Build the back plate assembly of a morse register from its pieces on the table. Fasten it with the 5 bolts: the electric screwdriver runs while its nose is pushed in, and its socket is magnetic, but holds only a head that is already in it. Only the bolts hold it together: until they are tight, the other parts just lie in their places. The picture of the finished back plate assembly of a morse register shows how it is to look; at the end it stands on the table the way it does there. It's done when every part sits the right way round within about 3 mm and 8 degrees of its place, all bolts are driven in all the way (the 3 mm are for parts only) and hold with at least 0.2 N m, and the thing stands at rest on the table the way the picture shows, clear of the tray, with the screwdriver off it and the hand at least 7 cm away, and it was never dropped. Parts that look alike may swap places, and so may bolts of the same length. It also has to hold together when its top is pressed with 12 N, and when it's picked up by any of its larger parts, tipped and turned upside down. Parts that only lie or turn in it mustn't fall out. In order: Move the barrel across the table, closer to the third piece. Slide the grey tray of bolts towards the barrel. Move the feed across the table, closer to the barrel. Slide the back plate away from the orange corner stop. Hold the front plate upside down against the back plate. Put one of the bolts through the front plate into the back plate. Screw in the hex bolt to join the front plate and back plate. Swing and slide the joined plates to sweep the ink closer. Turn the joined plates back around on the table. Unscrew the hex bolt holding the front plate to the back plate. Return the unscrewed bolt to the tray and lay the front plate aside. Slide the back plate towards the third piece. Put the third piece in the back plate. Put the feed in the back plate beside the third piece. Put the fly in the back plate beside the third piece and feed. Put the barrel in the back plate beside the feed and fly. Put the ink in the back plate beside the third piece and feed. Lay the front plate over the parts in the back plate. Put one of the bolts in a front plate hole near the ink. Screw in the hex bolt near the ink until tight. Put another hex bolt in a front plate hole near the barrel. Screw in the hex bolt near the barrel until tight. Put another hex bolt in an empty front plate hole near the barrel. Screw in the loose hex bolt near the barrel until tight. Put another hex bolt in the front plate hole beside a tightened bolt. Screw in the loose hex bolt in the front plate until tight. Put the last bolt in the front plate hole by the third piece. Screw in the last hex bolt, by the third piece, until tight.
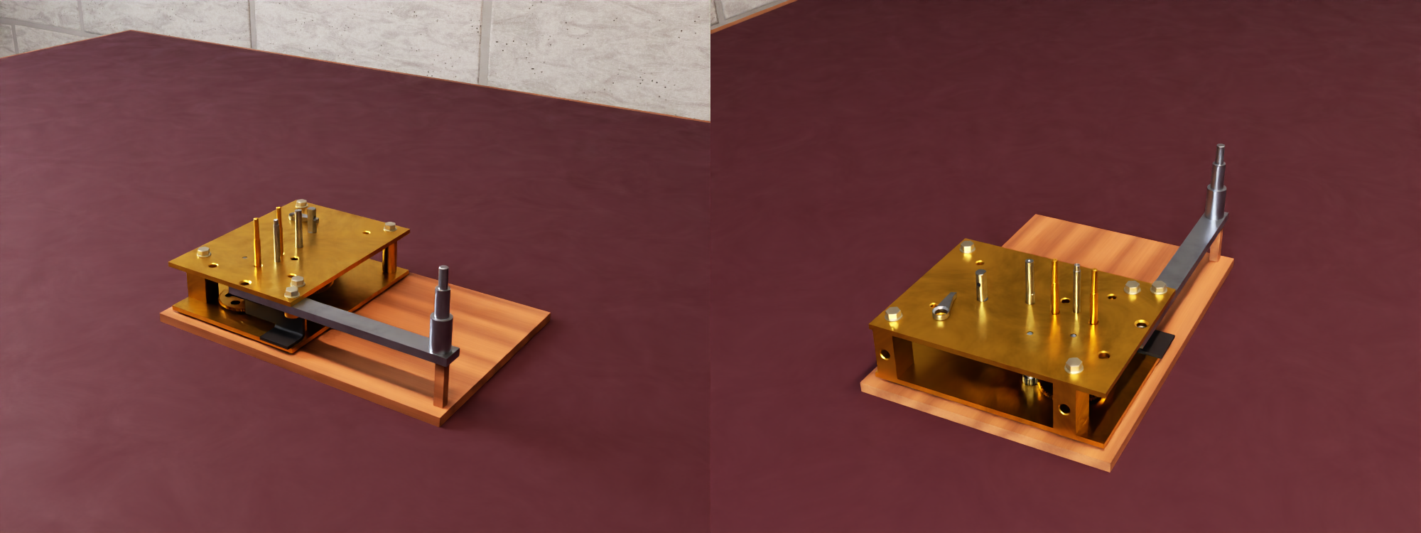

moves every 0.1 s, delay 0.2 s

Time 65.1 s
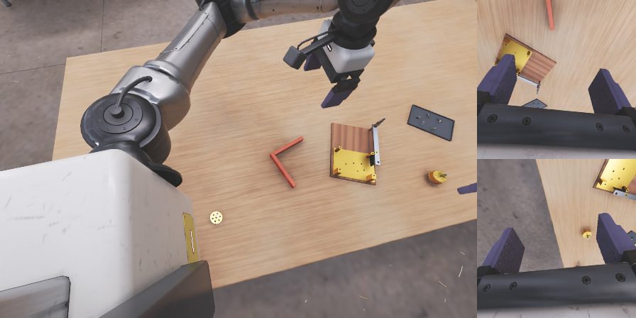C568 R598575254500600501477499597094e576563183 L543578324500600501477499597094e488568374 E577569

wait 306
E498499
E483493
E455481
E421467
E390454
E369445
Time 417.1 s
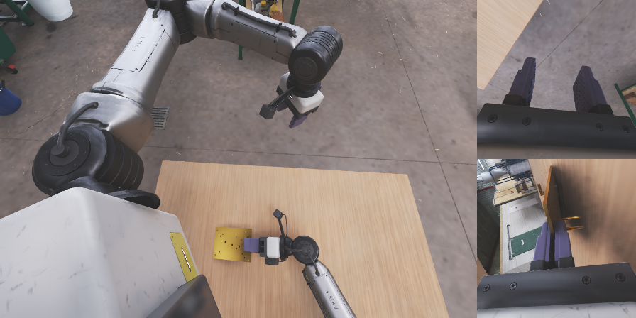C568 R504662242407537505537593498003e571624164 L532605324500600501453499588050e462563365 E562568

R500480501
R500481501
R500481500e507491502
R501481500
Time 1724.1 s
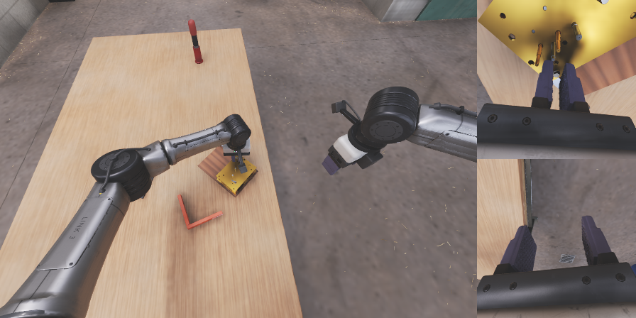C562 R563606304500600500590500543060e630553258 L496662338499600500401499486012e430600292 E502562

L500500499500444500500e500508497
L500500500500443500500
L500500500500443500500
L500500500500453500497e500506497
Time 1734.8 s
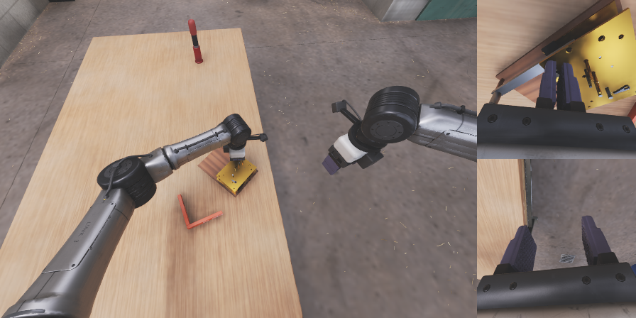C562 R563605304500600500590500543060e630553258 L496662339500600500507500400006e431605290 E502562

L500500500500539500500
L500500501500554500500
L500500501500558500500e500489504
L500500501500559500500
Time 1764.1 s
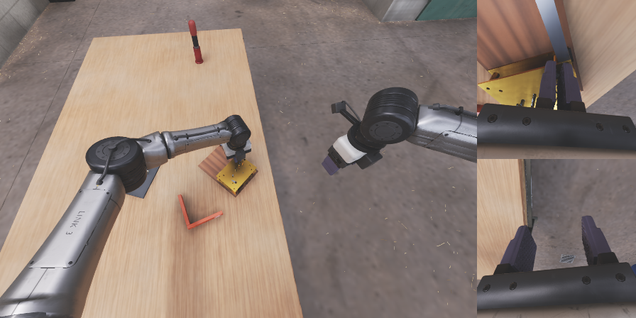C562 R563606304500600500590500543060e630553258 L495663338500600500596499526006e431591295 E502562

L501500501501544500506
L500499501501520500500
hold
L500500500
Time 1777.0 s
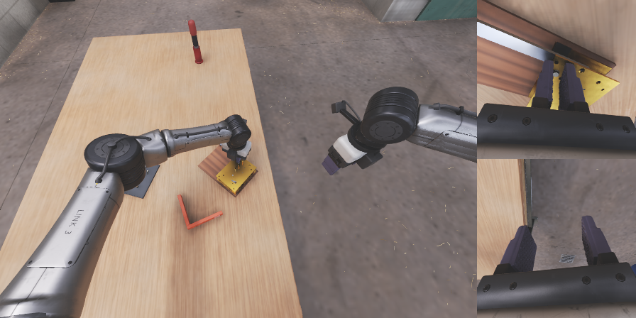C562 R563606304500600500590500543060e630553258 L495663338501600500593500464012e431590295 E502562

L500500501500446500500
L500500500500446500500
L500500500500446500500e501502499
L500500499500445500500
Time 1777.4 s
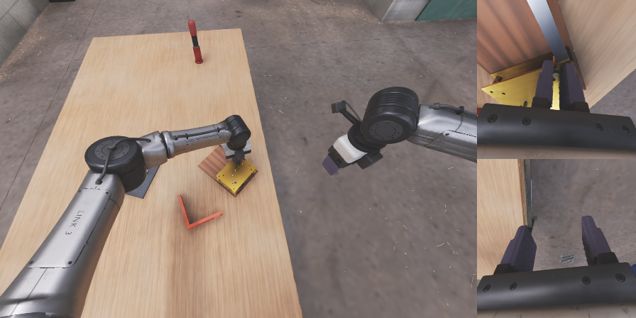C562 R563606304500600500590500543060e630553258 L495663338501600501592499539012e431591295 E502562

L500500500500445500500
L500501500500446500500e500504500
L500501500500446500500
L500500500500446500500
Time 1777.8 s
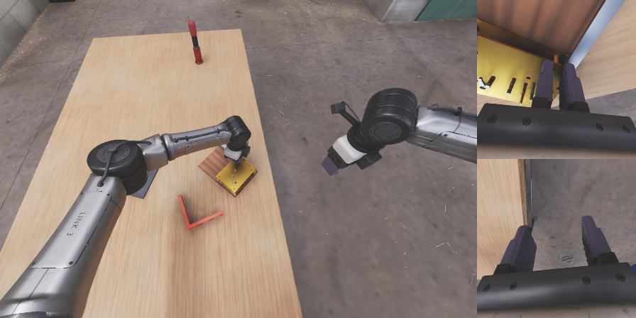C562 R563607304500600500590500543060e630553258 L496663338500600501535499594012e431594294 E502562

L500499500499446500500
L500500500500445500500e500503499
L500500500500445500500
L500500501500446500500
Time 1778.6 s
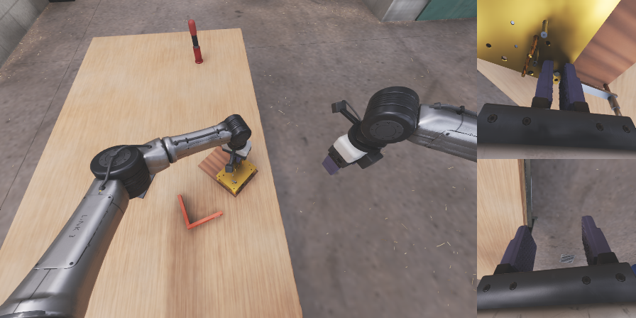C562 R563606304500600500590500543060e630553258 L497663338499600500405499532012e431597293 E502562

L500501499500445500500
L500501499500445500500e499506498
L500500500500446500500
L499500501500446500500
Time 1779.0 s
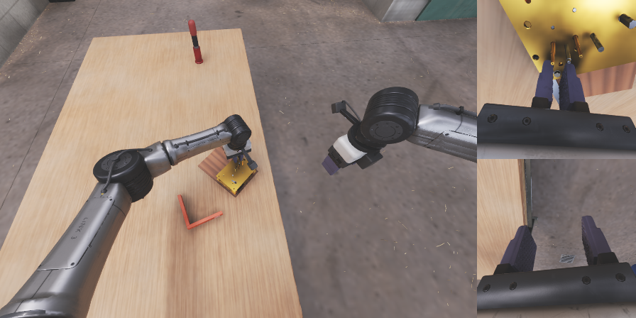C562 R563606304500600500590500543060e630553258 L496663338499600499412499453012e431601292 E502562

L500500500500446500500
L500500499500446500497e501506497
L501500499500462500497
L500500501501483500497
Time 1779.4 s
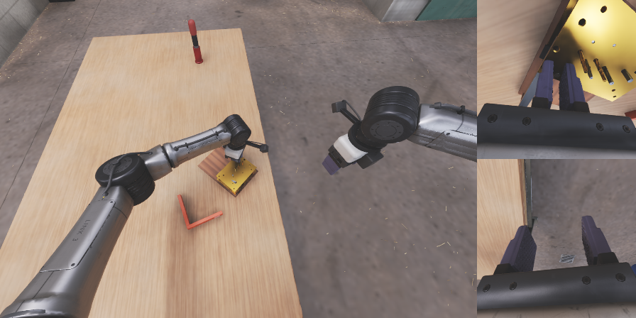C562 R563605304500600500590500543060e630553258 L496662339500600499472499404012e431603291 E502562

L500500500500496500497
L500500500500500500497
L500500500
L500500500500501500500
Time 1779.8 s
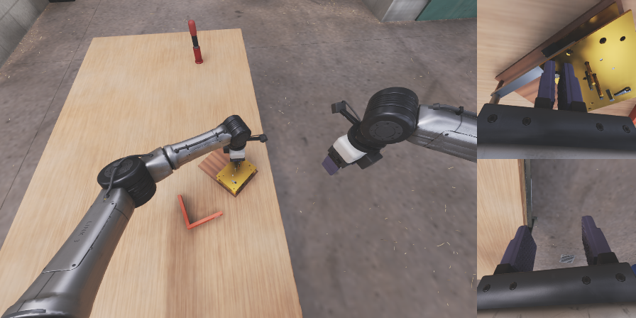C562 R563606304500600500590500543060e630553258 L496663339500600499507499400008e431605290 E502562

L500500500500518500500
L500500500500541500500
L500500500500555500500e499491504
L500500500500558500500
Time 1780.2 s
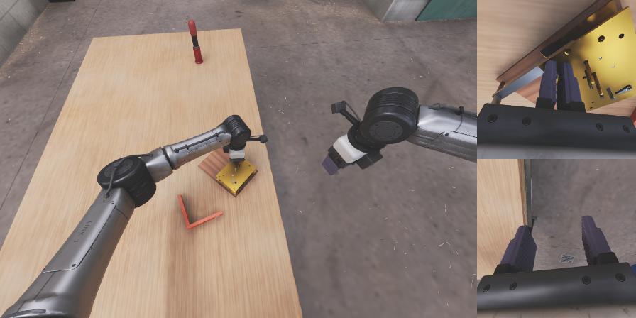C562 R563606304500600500590500543060e630553258 L496663339500600499497499400006e431604290 E502562

L500500500500559500500
L500500500500559500500e500491504
L500499501500559500500
L500499501500559500500
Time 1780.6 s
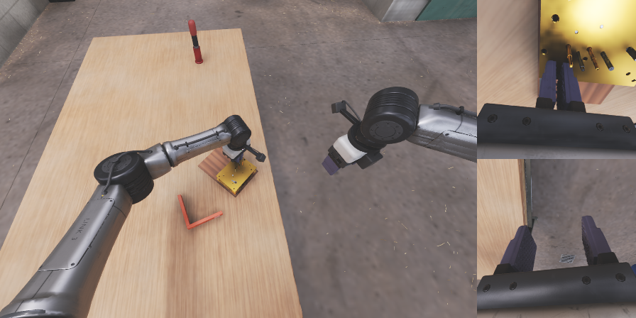C562 R563606304500600500590500543060e630553258 L496663338500600499424499435006e431601291 E502562

L500499501500559500500e501492503
L500500501500559500500
L500500501500559500500
L500499501500559500500e500493503
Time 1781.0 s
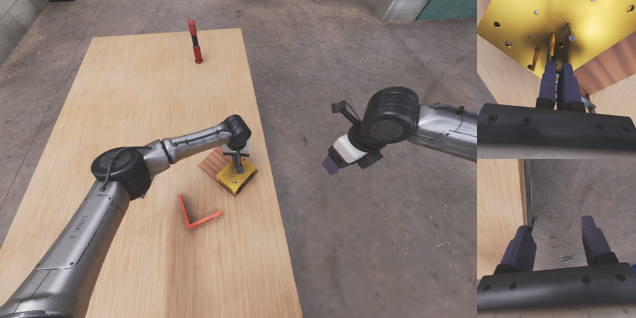C562 R563606304500600500590500543060e630553258 L496663338499600500401499517006e430598293 E502562

L500500501500559500500
L500500501501559500500
L500500501501559500500e501493502
L500500501500558500500
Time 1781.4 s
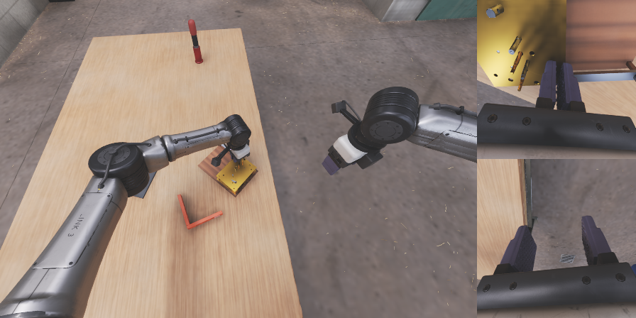C562 R563606304500600500590500543060e630553258 L496663338499600500450500586006e431595294 E502562

L501500501500559500500
L501500501500559500500
L501500501500559500500e501494502
L501500501501559500500
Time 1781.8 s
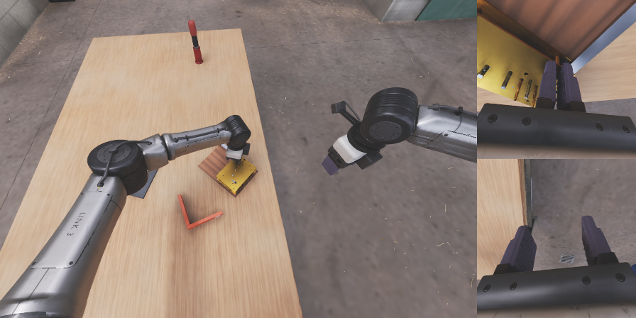C562 R563606304500600500590500543060e630553258 L495663338500600500534500594006e431593294 E502562

L501500500501559500500
L501500500500559500500e501495501
L500500500500559500500
L500500500500558500506
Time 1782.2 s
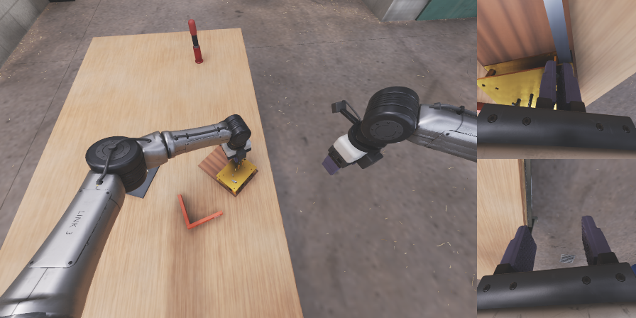C562 R563606304500600500590500543060e630553258 L495663338500600501594500535006e431591295 E502562

L500500500500541500500
L500500500500518500500
hold
hold
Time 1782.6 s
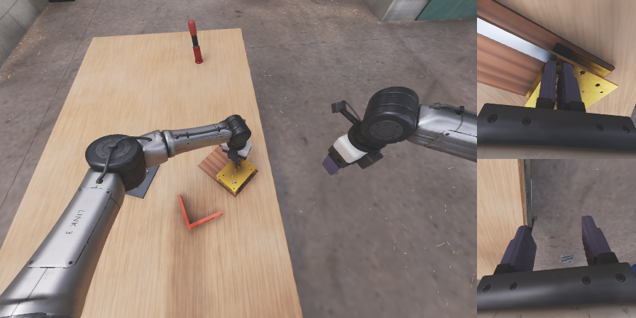C562 R563606304500600500590500543060e630553258 L495663339500600500591500459008e431590295 E502562

L500500500500500499500
hold
L500500500500500500500
hold
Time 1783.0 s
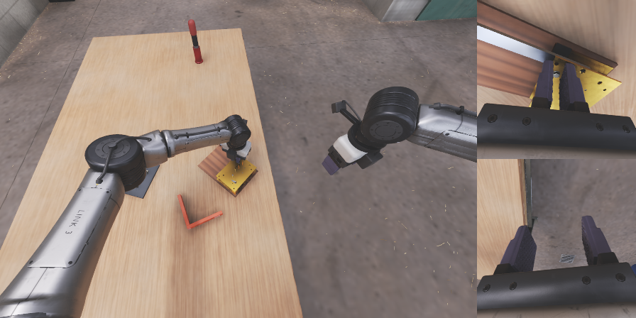C562 R563606304500600500590500543060e630553258 L495663339501600500590499456012e431590295 E502562

hold
hold
hold
hold
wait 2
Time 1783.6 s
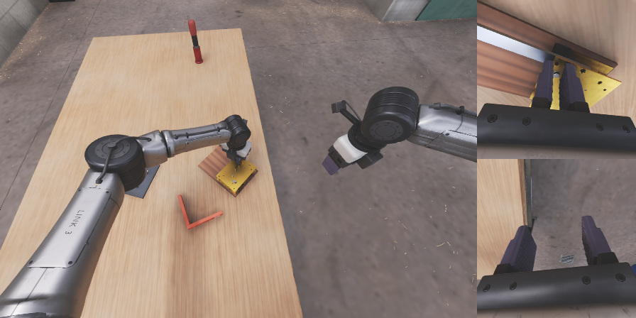C562 R563606304500600500590500543060e630553258 L495663339501600500590499456012e431590295 E502562

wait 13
L500500500500498500500
L500500500500482500500e501498500
L500500500500460500500
L500500500500448500500
L500501500500445500500e499503500
L500500500500445500500
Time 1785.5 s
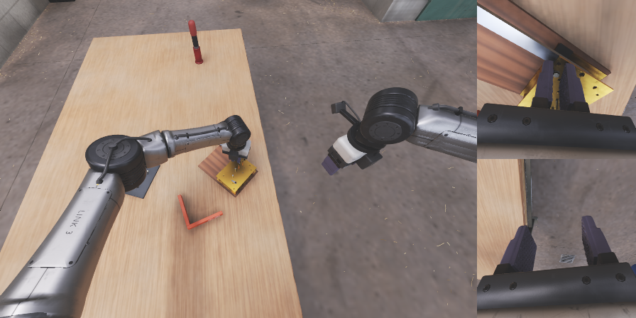C562 R563606304500600500590500543060e630553258 L495663338501600500598499483012e431591295 E502562

L500499500500445500500
L500499500500444500500
L500501500500444500500e501503499
L500501500500445500500
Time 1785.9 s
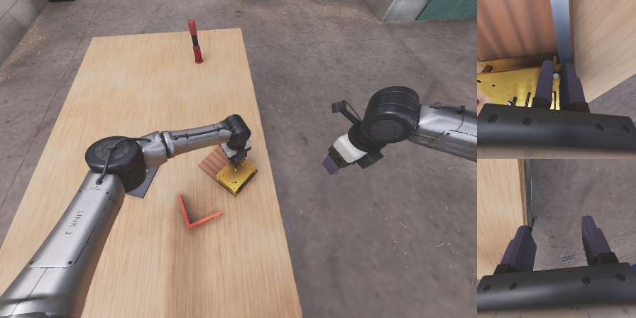C562 R563606304500600500590500543060e630553258 L495662338500600501580499560012e431591295 E502562

L500500500500445500500
L500500500500444500500e500504499
L500500500500445500500
L500500500500445500500
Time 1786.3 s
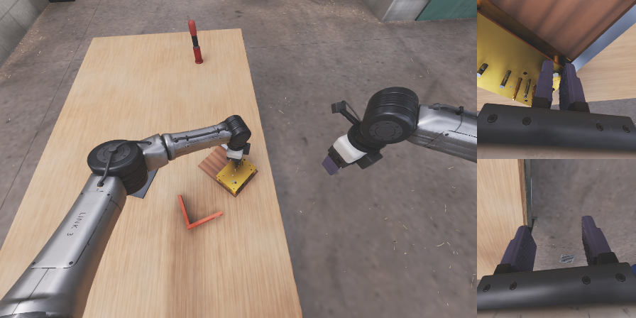C562 R563606304500600500590500543060e630553258 L496663338500600501511499599012e431594294 E502562

L500501500500445500500e499505498
L500500500500445500500
L500500500500445500500
L500500500500444500500e500505498
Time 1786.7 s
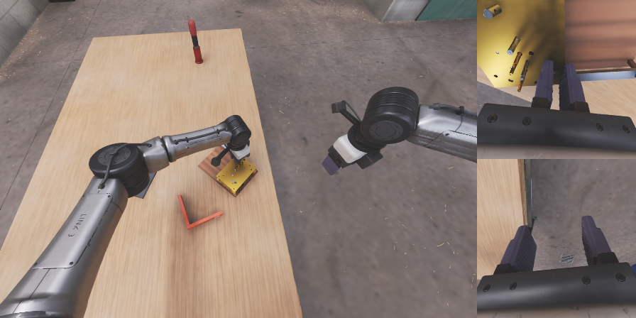C562 R563606304500600500590500543060e630553258 L496663338499600500435499576012e431596294 E502562

L500500500500444500500
L500500500500445500500
L500500500500445500500e500506497
L500500500500444500500
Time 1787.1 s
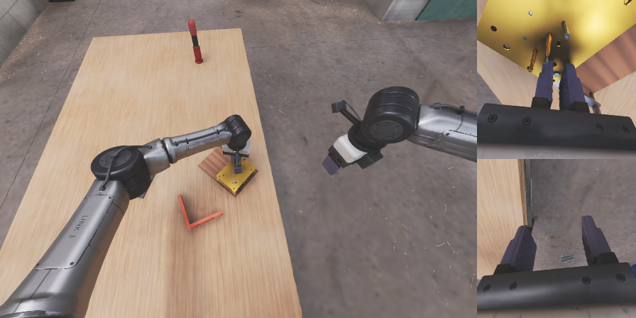C562 R563606304500600500590500543060e630553258 L496663338499600500400499503012e431598293 E502562

L500499500500444500500
L500500500500445500500e499506498
L500500499501447500497
L500500500501463500497
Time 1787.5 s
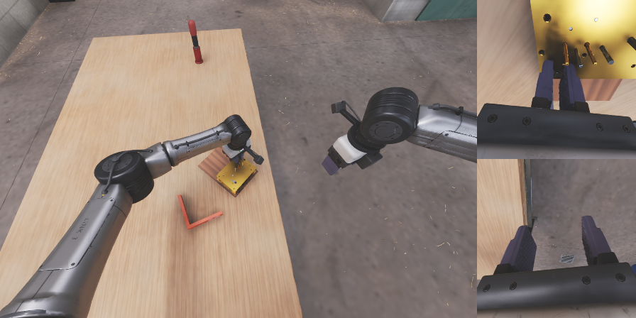C562 R563606304500600500590500543060e630553258 L496663339499600499430499429012e431601291 E502562

L500500500500484500497
L501500500500497500497
hold
hold
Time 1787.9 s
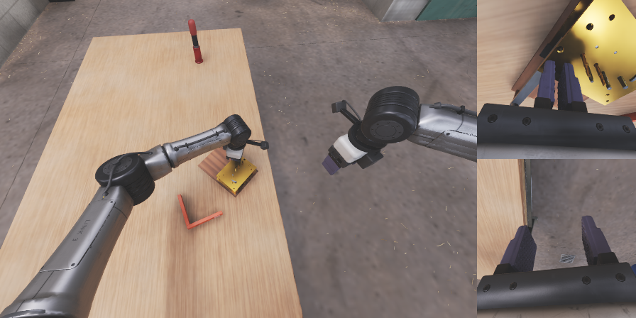C562 R563606304500600500590500543060e630553258 L496663339500600500476499403008e431603291 E502562

L500500500500502500500
L500500500500519500500
L500500501500541500500
L500500501500554500500e500490503
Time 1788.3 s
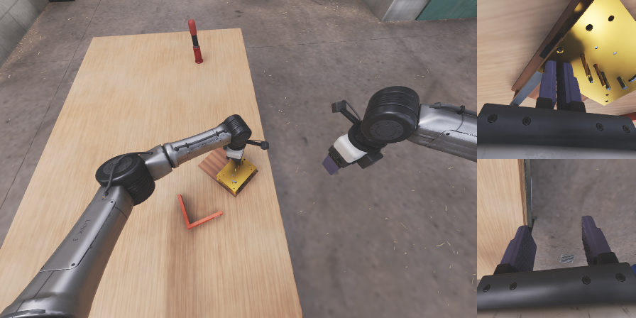C562 R563606304500600500590500543060e630553258 L496663339500600500475499403006e431603291 E502562

L500500501500557500500
L500500501500557500500
L500500501500557500500
L500500501500557500500e500492504
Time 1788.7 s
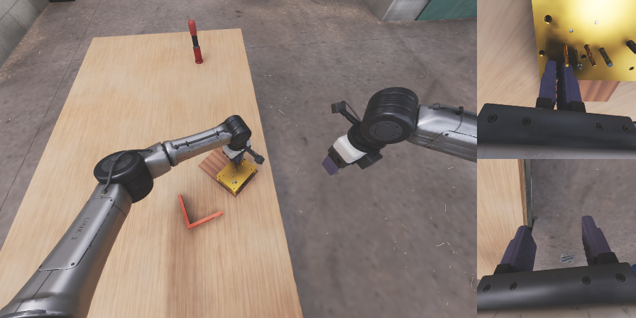C562 R563606304500600500590500543060e630553258 L496663338499600500418499443006e431600292 E502562

L500500502500557500500
L500500501500557500500
L500500501500557500500e500492502
L500500501500558500500
